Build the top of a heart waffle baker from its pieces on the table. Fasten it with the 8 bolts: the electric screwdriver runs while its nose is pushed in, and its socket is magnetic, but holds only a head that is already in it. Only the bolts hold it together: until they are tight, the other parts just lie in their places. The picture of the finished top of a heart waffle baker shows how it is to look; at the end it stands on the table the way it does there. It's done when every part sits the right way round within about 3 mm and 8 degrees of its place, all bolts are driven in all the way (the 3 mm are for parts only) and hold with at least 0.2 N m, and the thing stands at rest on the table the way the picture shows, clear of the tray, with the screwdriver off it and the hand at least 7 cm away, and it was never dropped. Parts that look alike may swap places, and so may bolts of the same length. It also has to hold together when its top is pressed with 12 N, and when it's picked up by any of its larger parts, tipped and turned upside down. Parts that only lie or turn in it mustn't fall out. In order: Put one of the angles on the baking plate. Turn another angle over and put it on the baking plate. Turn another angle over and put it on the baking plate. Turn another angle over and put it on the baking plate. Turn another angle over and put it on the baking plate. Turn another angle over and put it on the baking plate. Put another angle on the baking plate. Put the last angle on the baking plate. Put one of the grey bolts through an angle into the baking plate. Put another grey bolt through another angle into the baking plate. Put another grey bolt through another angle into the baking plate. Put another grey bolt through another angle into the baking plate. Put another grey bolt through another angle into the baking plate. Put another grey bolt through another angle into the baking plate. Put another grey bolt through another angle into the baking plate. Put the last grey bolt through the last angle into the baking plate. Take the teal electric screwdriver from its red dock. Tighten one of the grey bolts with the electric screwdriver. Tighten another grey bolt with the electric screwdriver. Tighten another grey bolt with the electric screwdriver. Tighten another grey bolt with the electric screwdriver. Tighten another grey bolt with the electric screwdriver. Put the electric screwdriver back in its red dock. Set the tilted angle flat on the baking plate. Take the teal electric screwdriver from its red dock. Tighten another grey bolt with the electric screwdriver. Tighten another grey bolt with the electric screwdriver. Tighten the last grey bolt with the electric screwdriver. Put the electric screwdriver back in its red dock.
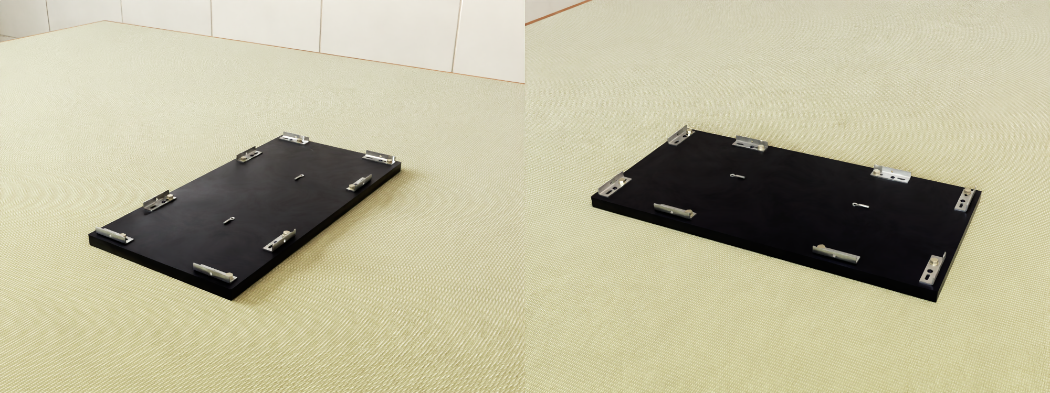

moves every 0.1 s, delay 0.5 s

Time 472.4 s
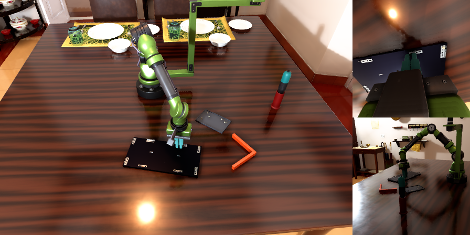C544 R502708424501600508598500482006e467605472

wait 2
R500503500500499500500
hold
R500503500500500500500
hold
R500502501
hold
